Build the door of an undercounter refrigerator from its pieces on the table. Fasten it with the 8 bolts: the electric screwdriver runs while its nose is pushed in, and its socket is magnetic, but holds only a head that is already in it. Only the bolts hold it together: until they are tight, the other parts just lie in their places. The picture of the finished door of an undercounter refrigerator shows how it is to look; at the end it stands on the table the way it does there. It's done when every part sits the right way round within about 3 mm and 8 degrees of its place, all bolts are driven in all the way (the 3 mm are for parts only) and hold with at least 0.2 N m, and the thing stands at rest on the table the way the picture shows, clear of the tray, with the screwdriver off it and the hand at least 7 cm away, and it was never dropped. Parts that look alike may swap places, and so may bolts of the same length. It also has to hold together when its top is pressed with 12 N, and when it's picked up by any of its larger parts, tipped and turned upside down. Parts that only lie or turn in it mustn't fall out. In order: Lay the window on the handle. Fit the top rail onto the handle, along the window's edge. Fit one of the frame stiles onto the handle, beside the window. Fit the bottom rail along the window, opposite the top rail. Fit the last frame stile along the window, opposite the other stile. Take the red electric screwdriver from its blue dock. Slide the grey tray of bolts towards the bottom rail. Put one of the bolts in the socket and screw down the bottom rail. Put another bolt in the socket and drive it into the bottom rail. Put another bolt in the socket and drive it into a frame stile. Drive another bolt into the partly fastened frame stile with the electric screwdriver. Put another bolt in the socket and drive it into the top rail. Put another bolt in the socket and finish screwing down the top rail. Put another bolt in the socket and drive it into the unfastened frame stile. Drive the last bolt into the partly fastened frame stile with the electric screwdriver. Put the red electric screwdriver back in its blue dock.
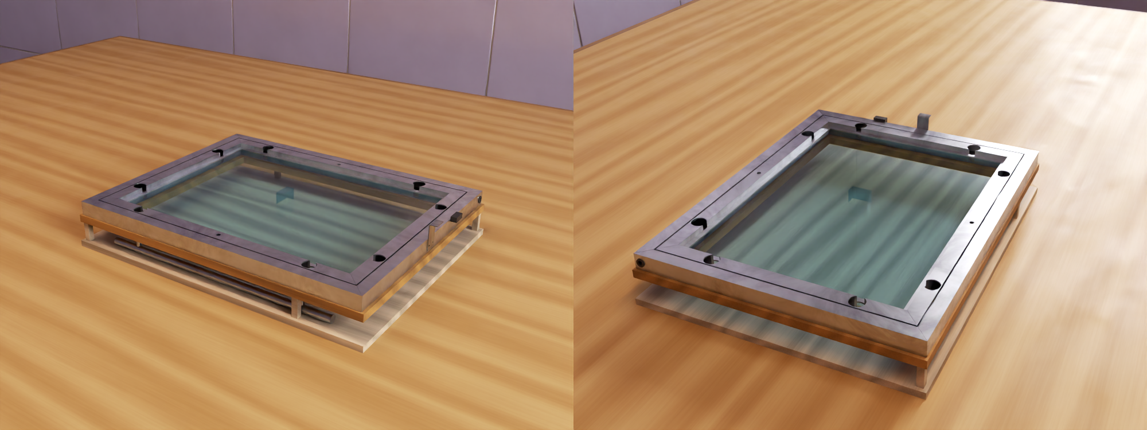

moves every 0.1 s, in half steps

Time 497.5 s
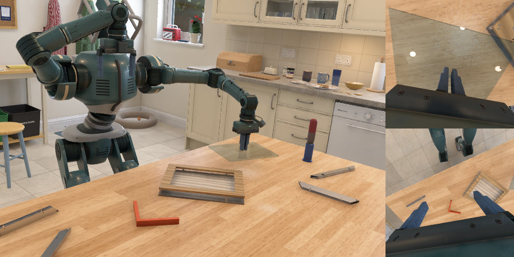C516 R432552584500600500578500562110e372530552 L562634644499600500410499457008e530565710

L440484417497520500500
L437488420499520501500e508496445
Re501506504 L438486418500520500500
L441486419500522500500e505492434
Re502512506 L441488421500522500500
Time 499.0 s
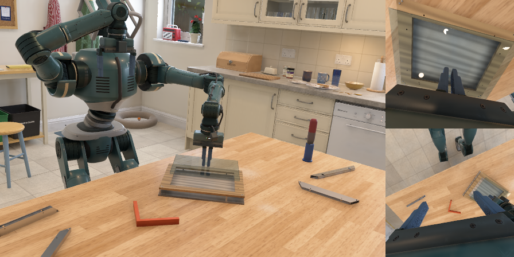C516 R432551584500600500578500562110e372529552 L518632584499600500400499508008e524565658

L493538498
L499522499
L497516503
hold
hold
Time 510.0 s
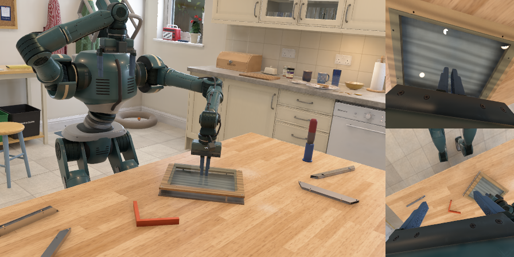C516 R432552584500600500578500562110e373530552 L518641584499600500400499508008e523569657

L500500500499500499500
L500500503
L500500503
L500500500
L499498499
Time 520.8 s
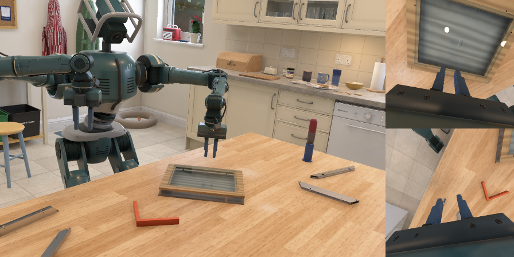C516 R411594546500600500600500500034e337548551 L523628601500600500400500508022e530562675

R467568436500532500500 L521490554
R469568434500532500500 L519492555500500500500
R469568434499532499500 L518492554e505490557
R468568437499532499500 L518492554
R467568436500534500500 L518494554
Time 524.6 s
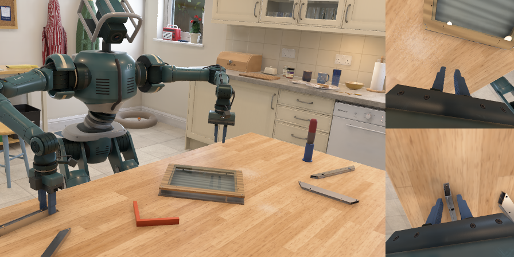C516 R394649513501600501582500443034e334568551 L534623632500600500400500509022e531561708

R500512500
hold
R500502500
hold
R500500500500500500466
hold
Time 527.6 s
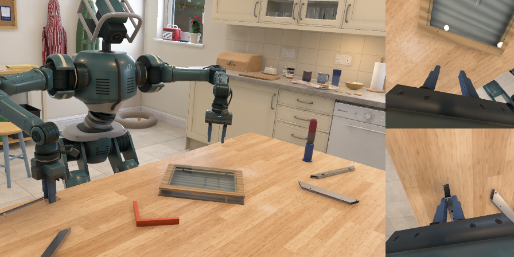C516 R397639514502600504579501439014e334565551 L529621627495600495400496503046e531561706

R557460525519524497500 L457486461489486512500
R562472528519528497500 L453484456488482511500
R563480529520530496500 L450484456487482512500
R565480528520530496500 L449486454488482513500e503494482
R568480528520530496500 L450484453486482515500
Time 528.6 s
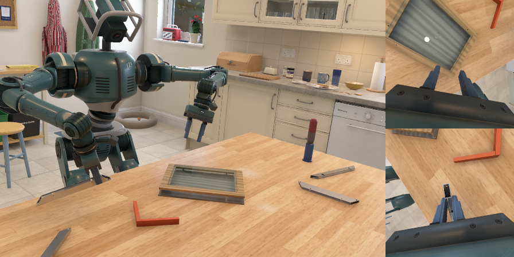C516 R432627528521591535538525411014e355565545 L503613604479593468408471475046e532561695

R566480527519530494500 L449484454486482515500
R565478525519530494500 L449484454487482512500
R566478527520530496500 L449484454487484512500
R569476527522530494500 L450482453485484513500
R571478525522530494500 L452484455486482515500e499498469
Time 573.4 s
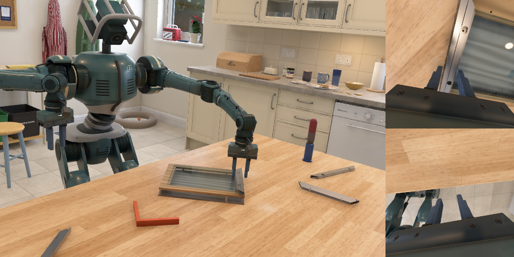C516 R389610549500600499442500419039e315558562 L553642588499600501400499508036e522572655

R516512461496516498500 L500476500
R523518445495524497500 L499468501e505476506
R530522428492530497500 L497460505
R532526415490532495500 L493458517
R534526411490534495500e544488474 L488462532
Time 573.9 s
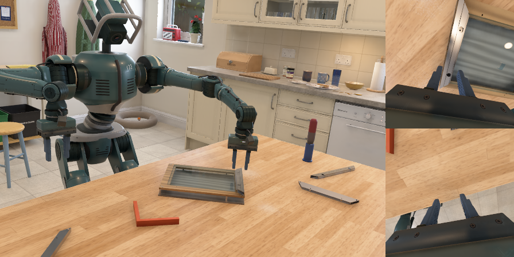C516 R395615533502600494425497433049e322556557 L552633590499600500400499508036e524566659

R532524413490534495500 L483470544
R531522414490536495500 L477480555
R529524415490536495500 L474486561
R531522414490536495500 L472490562e518484572
R529522413490534495500 L472490562
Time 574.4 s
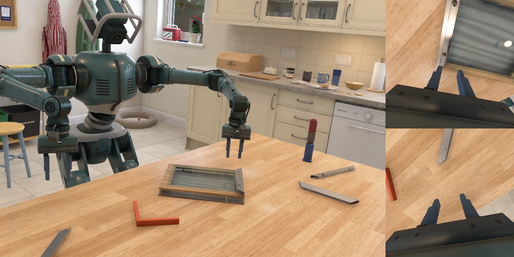C516 R403622510502599486408496461049e336554551 L546627604500600500400500508036e530562677

R529524413490534495500 L474492564
R529528413490536495500 L473492566
R531524414490536495500 L474488564
R529526418490534495500 L472490562
R524532425490530495500 L475492559
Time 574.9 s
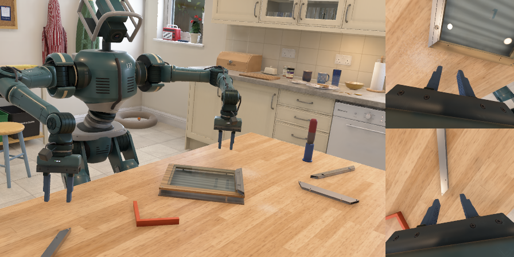C516 R411629488500598478400498492049e354557545 L539625621500600500400500508036e532560695

R521540436492526497500 L478494554500500500500
R513550457494518500500 L482494546
R508554479496508498500 L485494535
R503546492 L490494522
R501530499 L495496512
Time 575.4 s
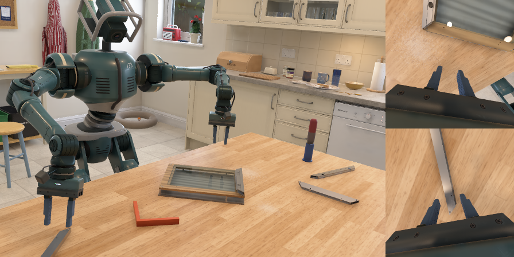C516 R414641478499597474400500505049e366566545 L535623631500600500400500508036e531561707

R500514500500500500500 L498498507
hold
hold
hold
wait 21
R501504499
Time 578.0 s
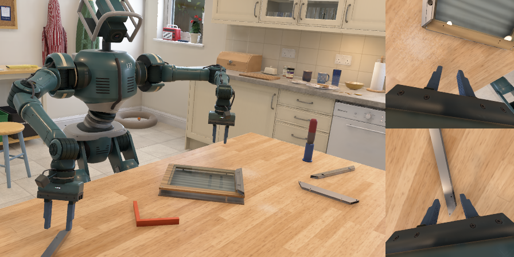C516 R414642478499597474400500505049e366567545 L534623632500600500400500508036e531560707

R500510497
R500518494
R501528492499502499500
R501532492
R499526493
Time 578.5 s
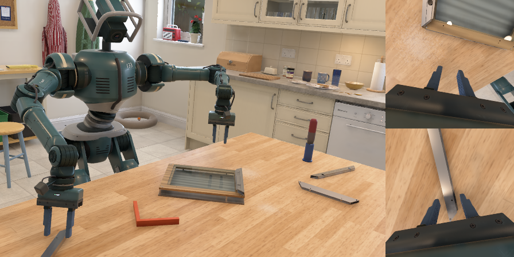C516 R414648476499597474400500506049e369570545 L534623632500600500400500508036e531560707

R500518494
R500514497
R500512497
hold
hold
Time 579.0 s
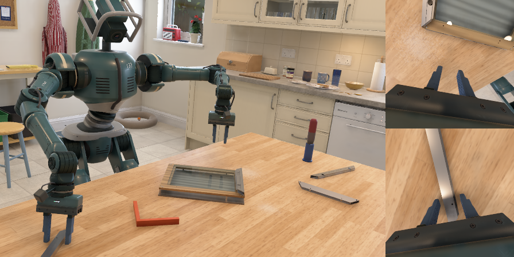C516 R414651475499596474400501506049e371573546 L534623632500600500400500508036e531560707

hold
R500500500500500500460
R500500500500500500460
R500500500500500500460
R500500500500500500461
hold
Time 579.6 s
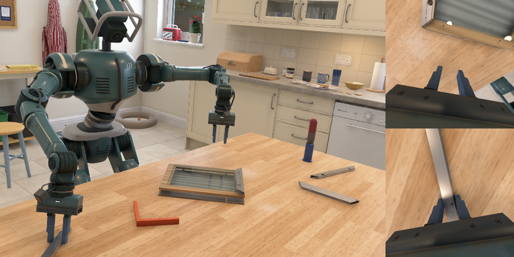C516 R414651475499596474400501506028e371573546 L534623632500600500400500508036e531560707

hold
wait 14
R500494500 L499498499499500501510
R499484499 L496496496497500503500
R500468500499500499500 L491494492495500507500
R504448504 L481490488491500511500
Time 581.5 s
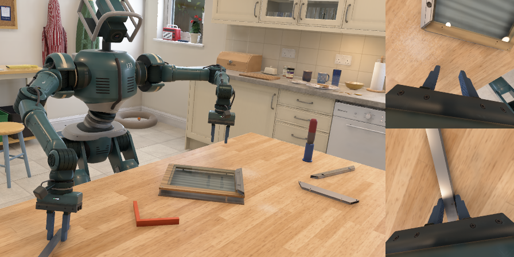C516 R414648475499596474400501506028e370571545 L533622631497600498400497508046e531560708

R510440518499494493500 L474486483486500515500
R518444538500486484500 L467482478483498517500
R522456555500482476500 L463478477482498522500
R526466565500480470500 L459476475480500523500
R527472570499478469500 L459476472480500523500
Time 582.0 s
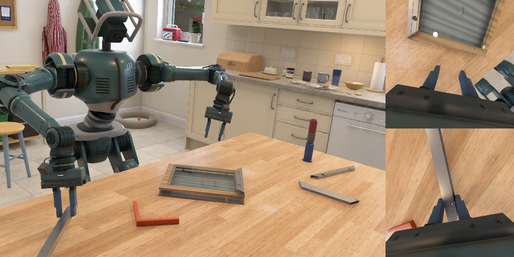C516 R419635486517595473402517494028e352563545 L525617626481597483402482509046e530561710

R527474572500476470500 L462476472480498523500
R530474573500476470500 L462474472479498524500
R531474574499478469500 L463476474479500524500
R528474574499478469500 L463474474477500523500
R525476574499476469500 L463474474479498521500
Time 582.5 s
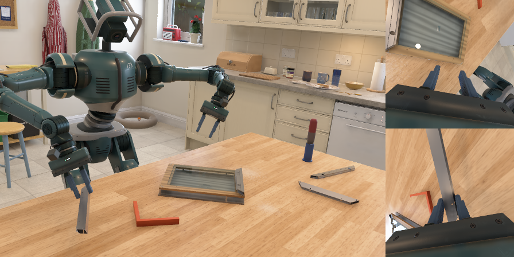C516 R426628505547586479413542474028e335563550 L515611619461586466408464514046e529563713

R525476571499476469500 L461472474480498523500
R525474571500476470500e462502518 L461472474479500524500
R525472571500476470500 L463472474479500524500
R528472571499478469500 L465472475480498523500
R528474574499478469500 L463470474480498523500e499502501
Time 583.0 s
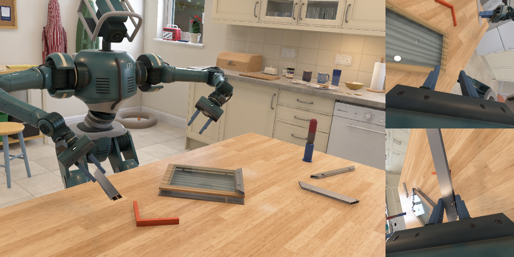C516 R433621524572569491435563457028e325565555 L505603612445568451417448521046e529565714

R527472572498478470500 L462470472480498523500
R524470572498476470500 L462472475477500523500
R521474575500476470500 L463474477477500523500
R521472575500476470500 L463470477479498524500
R521472575499476469500 L463472477480498523500
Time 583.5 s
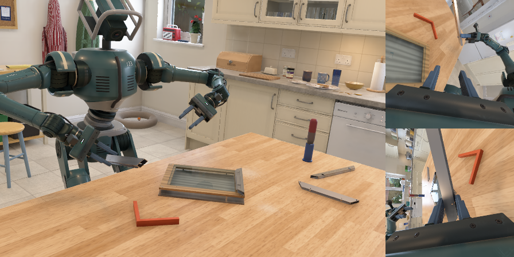C516 R439614543588547507464576446028e321568558 L495595605434545440429437531046e529567714

R521470572498478470500 L464472478480500523500
R521470575498478470500 L463472477479500524500
R521468578499476469500 L463470477479500524500
R521470581499476469500 L464470478479498521500
R521470578499476469500 L466470477479498521500e500542484
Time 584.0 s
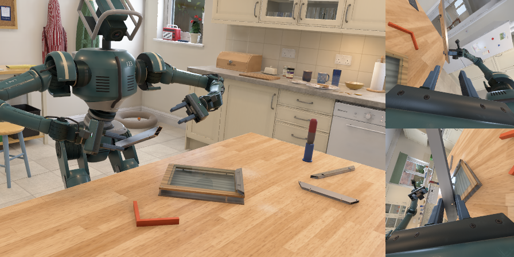C516 R445606563594522526498581441028e321578560 L485588599428519433443430543046e529573711

R521468575498478470500e515552502 L466470474480498523500
R521468575498478470500 L465474470482500522500e493558471
R520468576499476469500 L461476468485500516500
R516476572500478470500 L460486466489500512500e491554463
R513476563499480474500 L462488467494500508500
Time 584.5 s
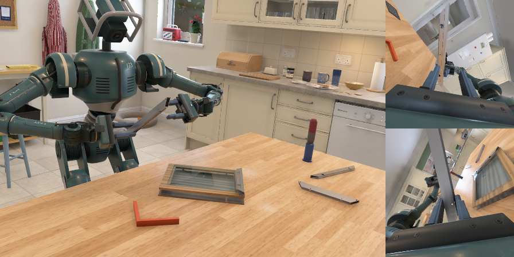C516 R450598583589497545531576443028e326592561 L475581591427497432454429553046e527586703

R510478553498484480500 L468494470e492532464
R506486534498490486500 L477496480
R503492519499494490500 L487498488
L493500495
hold
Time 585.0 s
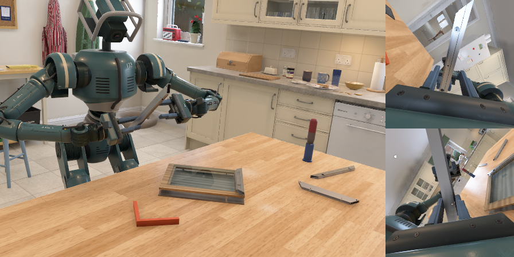C516 R452595591584487552545571445028e330598562 L470580586427495432456428554046e526591697

hold
hold
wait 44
L496500496500498500500e496510496
L489498491
L481498485e496516480
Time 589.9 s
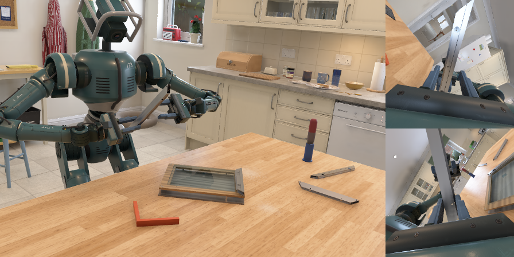C516 R452595591584487552545571446028e330598562 L468580585427495431455428553046e526592696

L476496479500498500500
L479498479e493514474
L483498483
L489500488
L492500491
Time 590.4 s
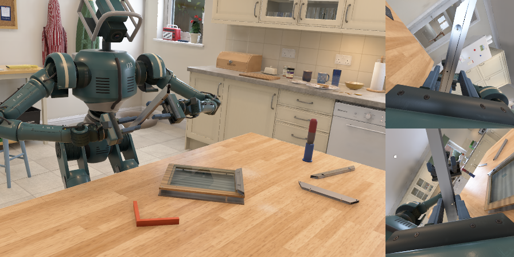C516 R452595591584487552545571446028e330598562 L464580581428495431455428553046e525594690

hold
hold
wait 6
L499500499
hold
L497500500500500500460
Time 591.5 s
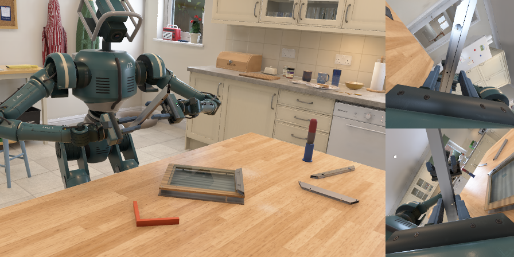C516 R452595591584487552545571446028e330598562 L463580580428495431455428553046e525594690

L499500501500500500460
L500500500500500500460
hold
hold
hold
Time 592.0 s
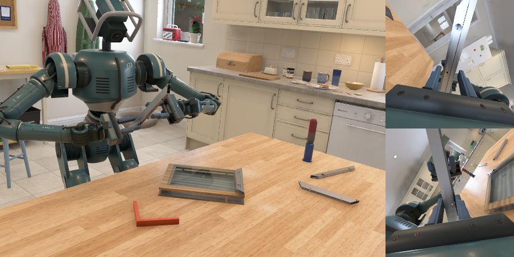C516 R452595591584487552545571446028e330598562 L463580580428495431455428553036e525594690

L500500500500500500460
hold
hold
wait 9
R500500500500498500516
hold
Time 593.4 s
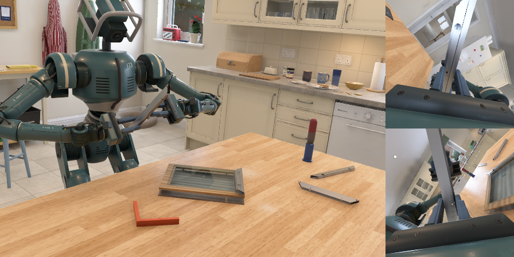C516 R452595591584487553545571446028e331598562 L463580580428495431455428553023e525594690

hold
hold
hold
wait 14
R493500495 L505500506
R484502491 L512502513499500499500
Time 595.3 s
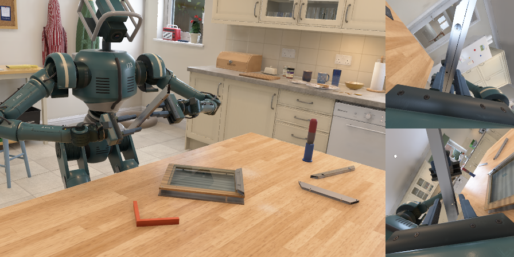C516 R451595591584487553545571446044e330598562 L463580581428495431455428553023e525594690

R469506480499500501500 L523508523499504493500
R455510470498500504500 L534514529498510486500
R450514464495500510500 L534520526500516479500
R447516464489500515500 L529524520499518474500
R452514467485500522500 L525526516499520472500
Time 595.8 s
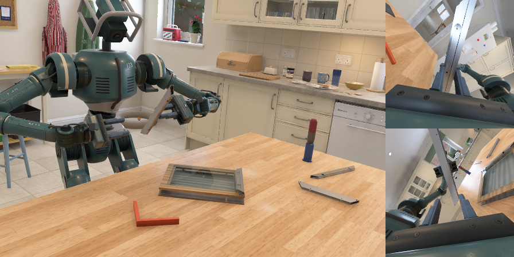C516 R440598583584495553540571443044e320589564 L471584587421505438450436558023e526592695

R458512471483498529500 L526528517499522469500
R463510474481498530500 L526528517499522469500
R465510475480500531500 L526528517498520470500
R465512475480500531500 L526528517498520470500
R464512478480500531500 L526528517499520469500
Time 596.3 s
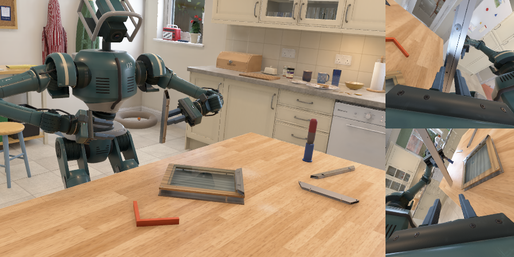C516 R430601576581527552521569431044e313573565 L477591591415527454447452569023e527588691

R466514477481500530500 L527528516500522470500
R465514475481500530500 L529528517499522472500
R463512474481500530500 L529528517498520470500
R463510477480500531500 L529528517499520469500
R463510477480500531500 L527528516499520469500
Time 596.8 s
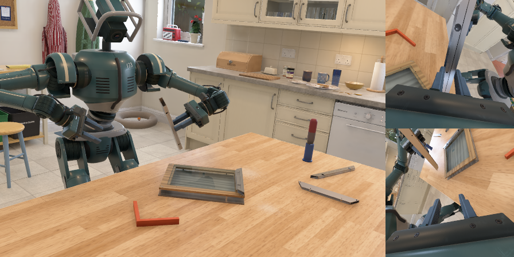C516 R420604570570557544503559419044e310567567 L485599596419549469450467580023e528584687

R462512475481498530500 L527528516498522470500
R462512475481498530500 L530528516498522470500
R462510475480500531500 L532528515500520470500e505478488
R462508475480500531500 L532528515500520470500
R461508474481500530500 L535526515498520470500
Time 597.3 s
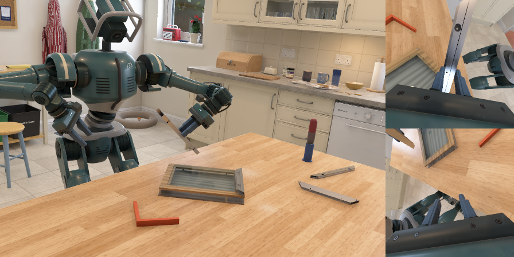C516 R410607563550580532489543410044e310566566 L493606600430570483459481589023e529580684

R459510472481500530500 L535526515498522470500
R459508472480500531500 L532524515499522469500
R459506472480500531500 L532524515499520469500
R459506475481500530500 L535524515498520470500
R459508475481500530500 L536526516499520472500
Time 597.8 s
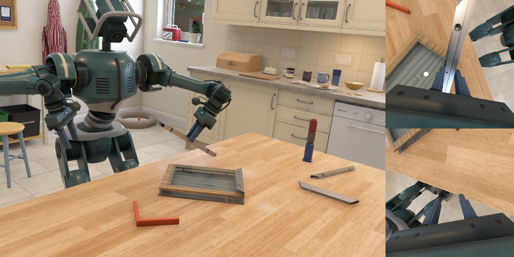C516 R399609556526595517480522405044e313566564 L502613604450586493473492596023e530577682

R461508474480498531500 L536526516499522469500
R462506475481498527500 L535526515499522469500
R467502478484500525500 L533522513498520470500
R475502484488500519500 L532522515499520472500
R485502489492500512500 L535524515498520470500
